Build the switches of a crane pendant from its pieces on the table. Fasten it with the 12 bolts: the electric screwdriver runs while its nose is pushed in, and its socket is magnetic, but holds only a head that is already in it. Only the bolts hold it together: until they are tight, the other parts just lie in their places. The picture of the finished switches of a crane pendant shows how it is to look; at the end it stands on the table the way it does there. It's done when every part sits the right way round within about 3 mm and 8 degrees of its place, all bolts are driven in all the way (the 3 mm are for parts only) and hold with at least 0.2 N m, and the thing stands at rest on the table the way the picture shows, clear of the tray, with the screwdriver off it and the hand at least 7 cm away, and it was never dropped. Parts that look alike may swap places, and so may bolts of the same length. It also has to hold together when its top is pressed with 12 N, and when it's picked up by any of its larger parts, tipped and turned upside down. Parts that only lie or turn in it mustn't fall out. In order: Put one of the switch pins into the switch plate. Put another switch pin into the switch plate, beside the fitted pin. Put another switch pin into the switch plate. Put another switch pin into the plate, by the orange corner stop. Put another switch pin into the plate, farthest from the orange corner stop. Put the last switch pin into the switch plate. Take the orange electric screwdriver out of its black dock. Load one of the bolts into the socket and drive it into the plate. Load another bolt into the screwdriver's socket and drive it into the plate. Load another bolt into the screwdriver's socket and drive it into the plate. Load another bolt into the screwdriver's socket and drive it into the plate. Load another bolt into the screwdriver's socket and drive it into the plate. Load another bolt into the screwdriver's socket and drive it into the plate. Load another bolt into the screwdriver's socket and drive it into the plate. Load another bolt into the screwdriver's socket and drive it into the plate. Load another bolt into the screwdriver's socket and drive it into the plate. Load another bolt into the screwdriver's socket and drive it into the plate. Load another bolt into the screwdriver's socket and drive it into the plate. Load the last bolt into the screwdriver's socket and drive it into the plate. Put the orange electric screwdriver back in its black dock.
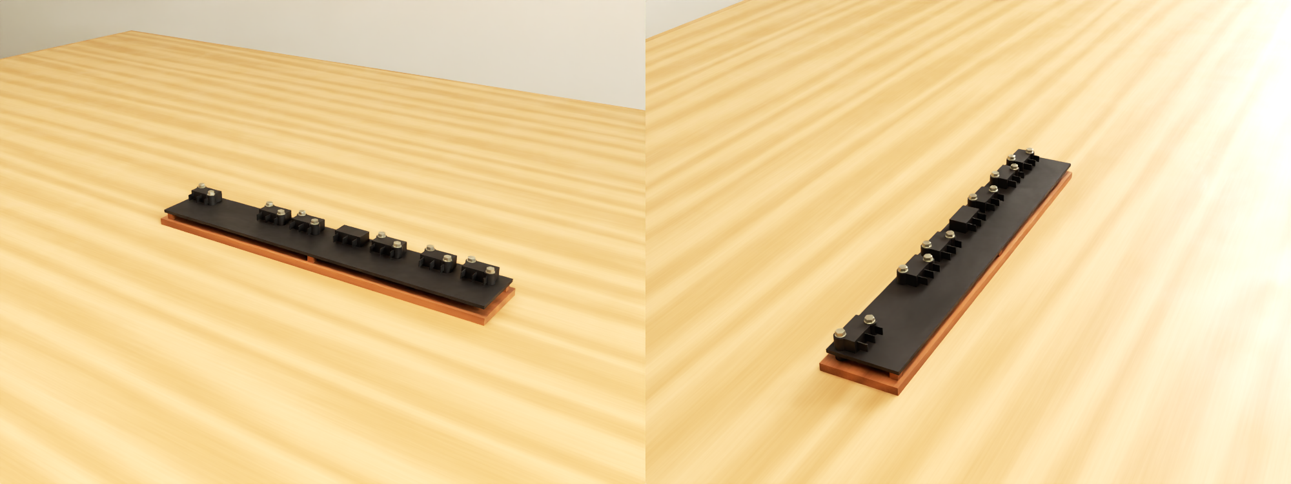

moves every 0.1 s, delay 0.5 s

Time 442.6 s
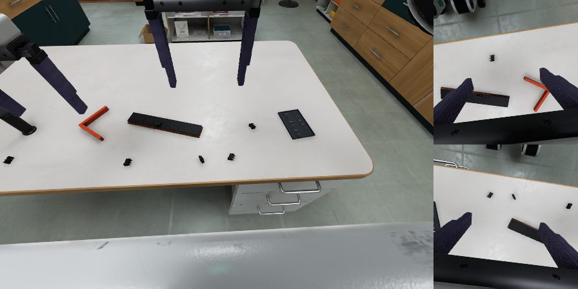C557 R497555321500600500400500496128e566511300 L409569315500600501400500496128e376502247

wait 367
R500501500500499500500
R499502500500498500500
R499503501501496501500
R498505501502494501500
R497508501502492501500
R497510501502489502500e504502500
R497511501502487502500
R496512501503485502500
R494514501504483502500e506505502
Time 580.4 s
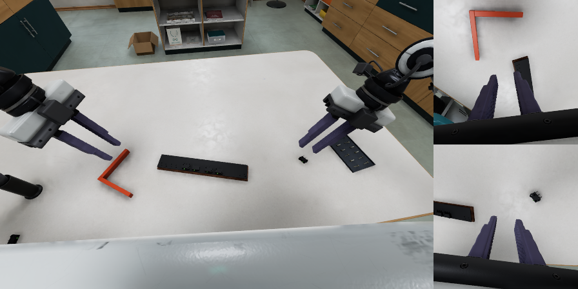C556 R569604316469595493590527465035e632541259 L432593307533594502526489596032e365534246

R501517500499504499500
R500512501
R500506501
hold
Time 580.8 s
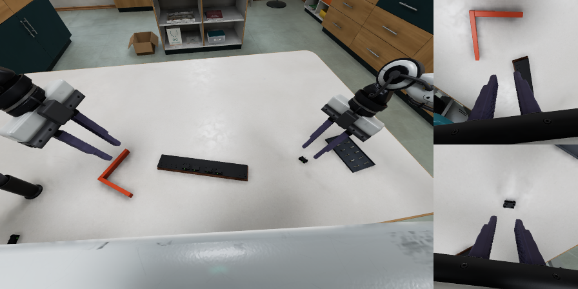C556 R578617320471595487552504415035e630545262 L432593307533594502526489596032e365534246

hold
hold
hold
hold
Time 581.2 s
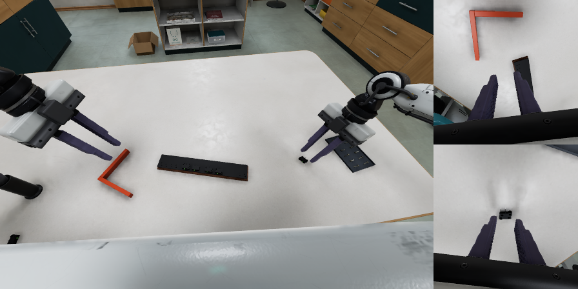C556 R579624321472595486542499409035e629547263 L432593307533594502526489596032e365534246

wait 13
R499501500
R499502500
R499505500
R499508500
R498510499500499500500
R498510499
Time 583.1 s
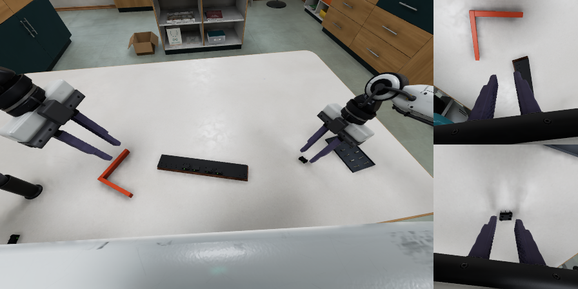C556 R579625321472595487542500409035e629547263 L432593307533594502526489596032e365534246

R498509499
R499506499
R499503499
hold
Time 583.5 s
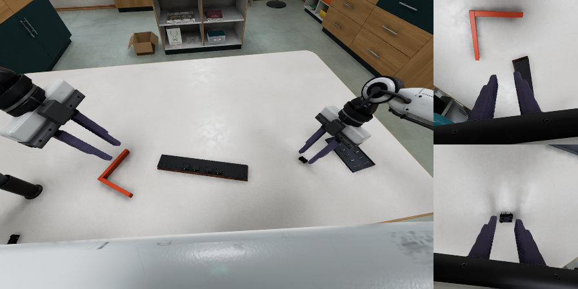C556 R579627321472595487542500409035e629548264 L432593307533594502526489596032e365534246

hold
R500500501500500500465
Re500496501
R500500500
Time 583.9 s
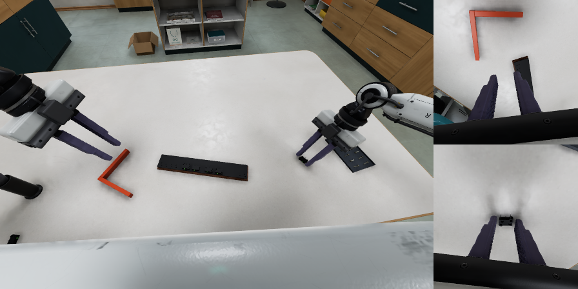C556 R578631321472595486543500410035e629549264 L432593307533594502526489596032e365534246

hold
hold
hold
hold
hold
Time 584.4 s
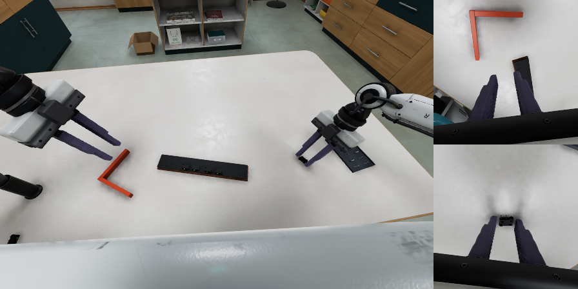C556 R578631321472595486543500410035e628549264 L432593307533594502526489596032e365534246

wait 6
L501500500500500500505
R500498500 L503500501500500498500
R500494500 L508499501501501494500
R500486500 L518499503502502487500
R498481500500499501500 L529498504502503480497
R491480499500495504500 L535496505503504476500
R481481498501489509500 L537494506504504473500
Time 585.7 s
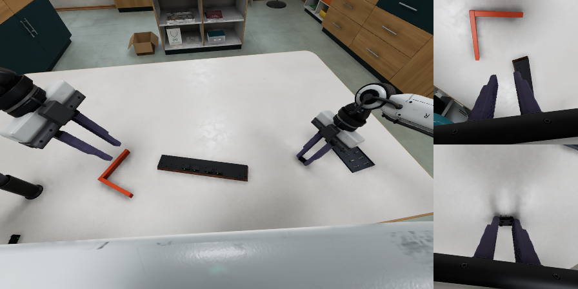C556 R578631321472595486543500410026e629549264 L432593307533594502526489596032e365534246

R468481497503482515500 L538494506505503472507
R456480496505476521500 L538494507505502472500
R450480496507473525500 L538494506505502472500
R448480495510474527500 L537494506506502472500
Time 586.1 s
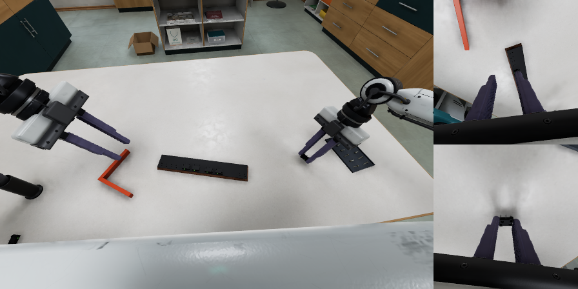C556 R578627321472595487543500410026e629547264 L438593308546589503526484595037e365535245

R448479495512476527500 L535494506506501473500
R449478495514477528500 L534494505506501473500
R449478496515478529500 L533494504505501476500
R448477496517481529500 L531494503504500480500
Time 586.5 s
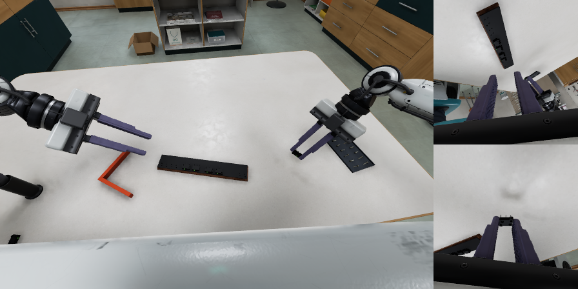C556 R564617320456588481563516424026e628548266 L457590311581559503520467592034e365540245

R448477496519483529500 L528496502503500487500
R449477496520485530500 L526498502502500494500
R451477497521488530500e481525508 L523499503
R453477497521490530500 L519500502e506504510
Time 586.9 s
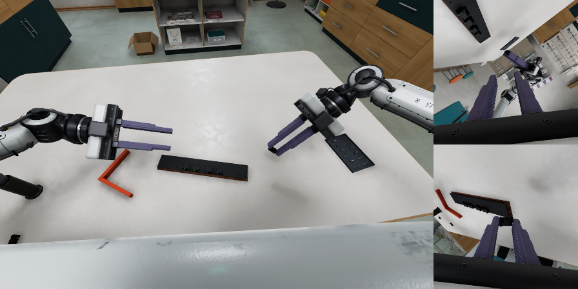C556 R541608318432569474572555458026e624554270 L473588313598521504506454588034e368551250

R457478497520493528500 L512500501
R464481498518496524500 L506500500
R476488499512498516500
R488494500506499508500 L501500499500500499500
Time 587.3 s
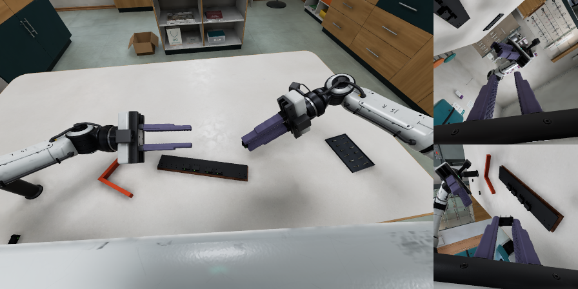C556 R521599316417547469551586492026e617564274 L484586314600501504497450587034e374562256

R496498500
R499500499501500500500
R500500499
hold
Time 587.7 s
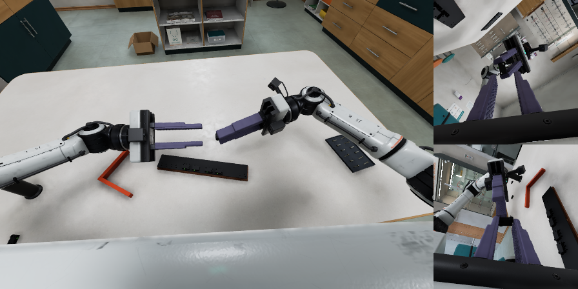C556 R500588315407515467506596528026e607575277 L491586315600500504497450586034e376563259

hold
hold
hold
hold
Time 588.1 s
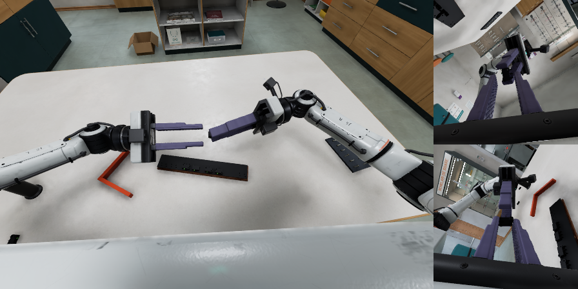C556 R496587315406511467499594534026e604578277 L491586315600499504496450586034e376564259

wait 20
L501500501
L502499501
L505499501500500501500
L508500501
L510500501
L509500502500500501500
L506500501
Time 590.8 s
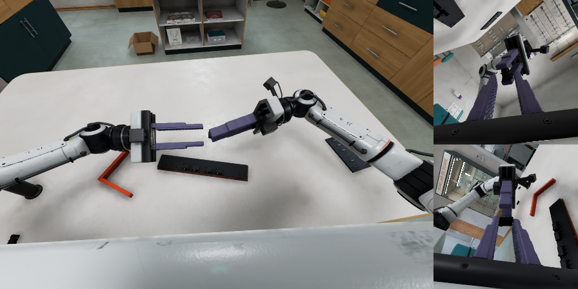C556 R496587315406511467499594534026e605578277 L492586315600499504496450586034e377564259

L503500501
L501501500
hold
L500500500500500500467
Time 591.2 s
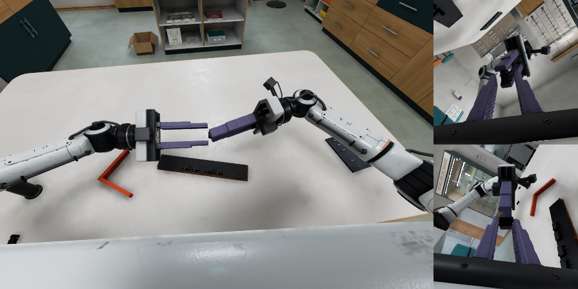C556 R496587315406511467499594534026e605578277 L495585316600500504497450586034e378564261

hold
hold
hold
hold
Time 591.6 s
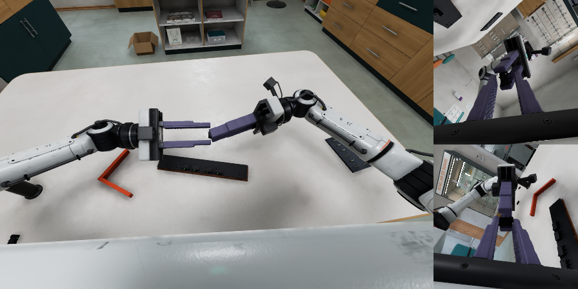C556 R496587315406511467499594534026e605578277 L496586316600501504497450586034e379564262

hold
hold
hold
hold
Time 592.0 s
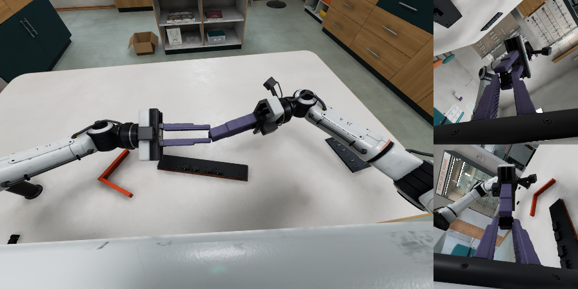C556 R496587315406511467499594534026e605578277 L496585316600501504497450586023e379564262

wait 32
R500500500500500500514
R500500500500500500509
hold
hold
hold
hold
hold
R502500501 L498500499
R504500501 L495500500
R509499503 L492501500500500501500
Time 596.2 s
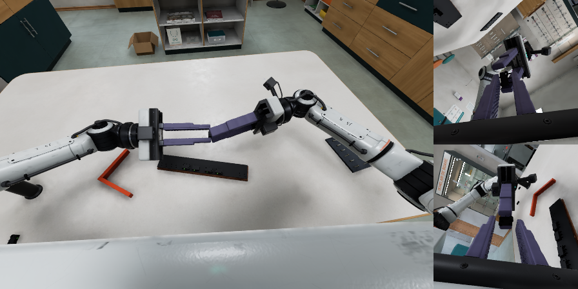C556 R496587315406511467499594534037e605578277 L496585316600501504497450586023e379564262

R515499505 L490503500499500503500
R521500505502500497500 L488508499497500509500
R526502502504501492500 L486513499496500516500
R531504499506502486500 L484518500495499522500
R538506497508502480500 L481522500493499526500
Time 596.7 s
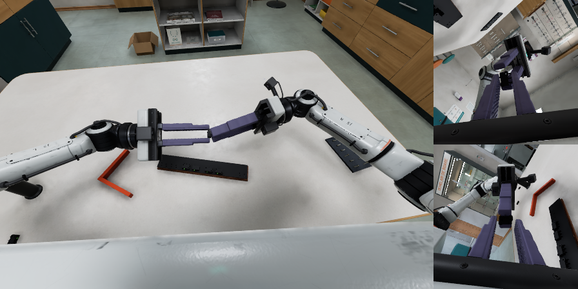C556 R497587315406511467499594534035e605577277 L495585316600501504497450586023e378564261

R543507497510502476500 L478523500493498528500
R546508497510502474500 L477523501493497528500
R548507496510502474500 L477522500493497528500
R549506496510501474500 L477521499494497529500e508462517
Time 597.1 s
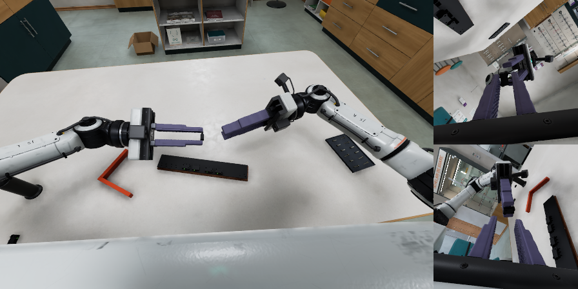C556 R504587317407515468502593536035e610574275 L491588316599511504502452588023e375557260

R550506497510501474500e515473485 L476521500494496529500
R551505498510501475500 L476521500495495529500e517467522
R548505498509501476500e511485487 L475521500495494529500
R544502498509501478500 L474517501496494528500
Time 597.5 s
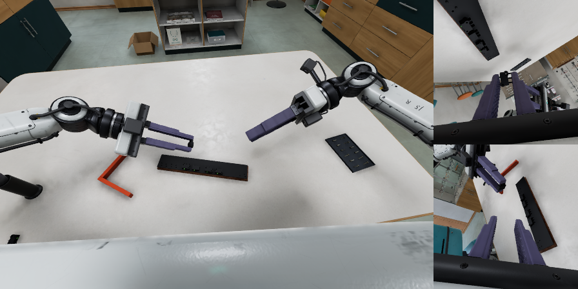C556 R524590315418552477536580548035e622559269 L481599316585552504517466592023e372542263

R532501498506501484500 L474517501496494528500
R517502499503501491500 L475518500497494527500
R507501500501500495500 L479517500498495522500
L485516501499497516500
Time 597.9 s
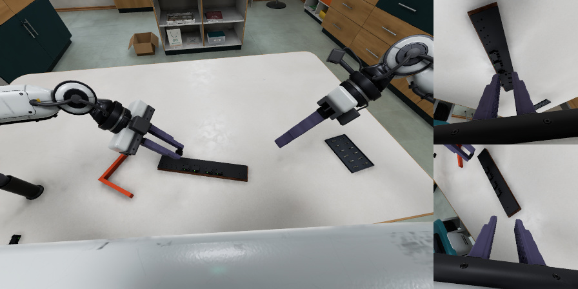C556 R547593314444582489564551557035e630549262 L471609316555583502522483596023e378528271

L492516500500499509500
L498517499e504515507
L500514500
L500510500
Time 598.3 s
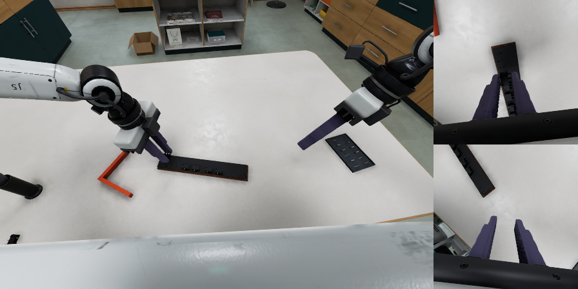C556 R560593313465594498575529560035e632543258 L461615316521598501519495598023e390516282

L501505499500500500500
hold
L500500500
hold
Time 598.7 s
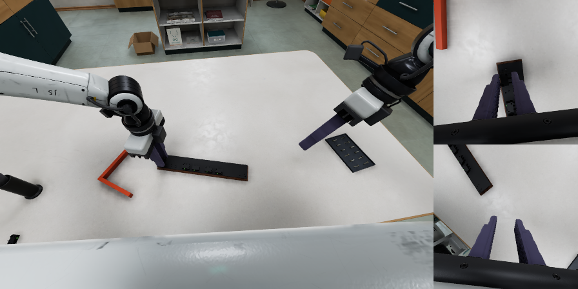C556 R561593313467595498576527560035e632542258 L455623316500600500515500599023e397518288

hold
hold
hold
hold
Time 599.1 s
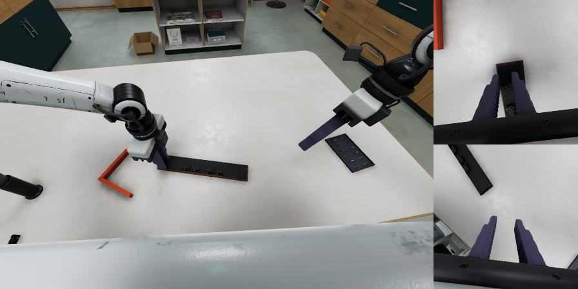C556 R561594313467595498575527560035e632543258 L455627316500600500515500599023e397521289

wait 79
L500501500
L500502500
L500503500
L499503500499499499500
L499502500
L500502501500500500500
L501503500
L500504500
hold
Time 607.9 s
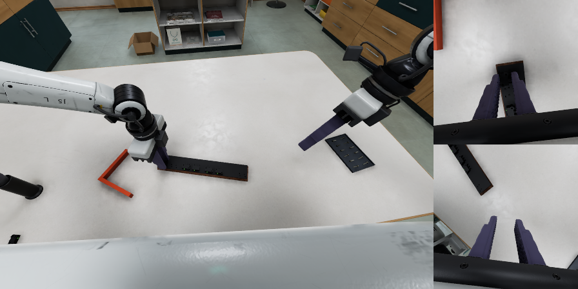C556 R561593313467595498575527560035e632543258 L455627316500600500515500599023e397521289

L500503500
hold
hold
hold
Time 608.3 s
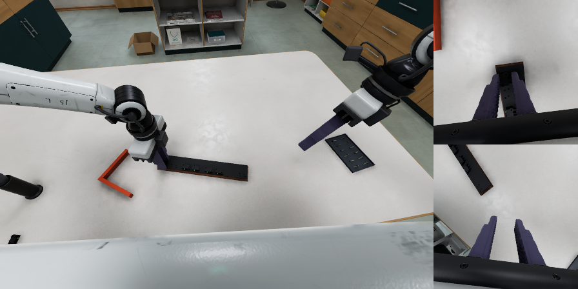C556 R561593313467595498575527560035e632543258 L455628316501600500515500599023e397522289

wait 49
L500503500500500499515
L500503500500500499509
hold
hold
hold
hold
L500500500
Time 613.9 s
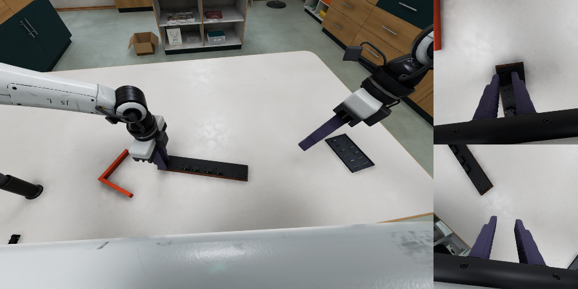C556 R561593313467595498575527560035e632543259 L455628316501600500515500599023e397522289

L500497500
L500493500500500500504
L500486500
L497482498
L489485492
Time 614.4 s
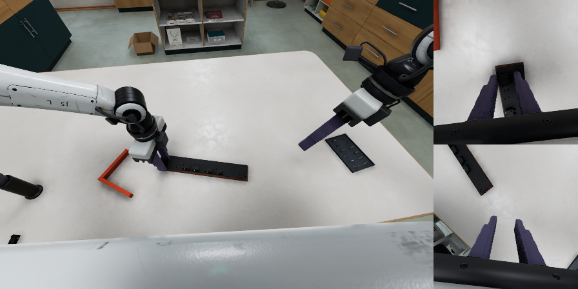C556 R561593313467595498575527560035e632543258 L455629316501600500515500599032e397522289

L481492484499500498500
L471496476499499497500e462511467
L464499471500499496500
L461500468500499496500e456520446
